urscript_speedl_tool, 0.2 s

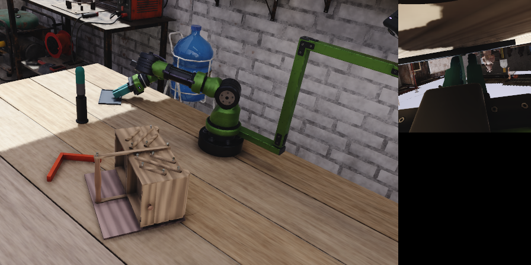R -292 682 1495, -85 48 -23, 26 0 -97, 12. Camera 708, 6 49 87, 99 -12 0

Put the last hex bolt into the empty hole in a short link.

speedl(in_tool([0.014, 0.000, 0.019, 0.00, 0.00, 0.00]), a=5)
rq_move(222)
